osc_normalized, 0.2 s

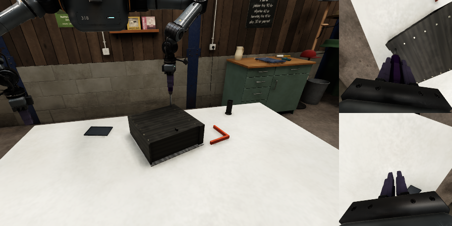R 393 -370 209, 0 0 -100, -94 -34 0, 11. L 294 345 276, 0 0 -100, 87 -49 0, 27. Base. Camera 1208 74 581, -85 24 -46, 28 96 -2

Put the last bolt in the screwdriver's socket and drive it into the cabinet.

[0.000, 0.000, 0.000, 0.000, 0.000, 0.000, 0.77, 0.000, 0.000, 0.000, 0.000, 0.000, 0.000, 1.00, 0.000, 0.000, 0.000]
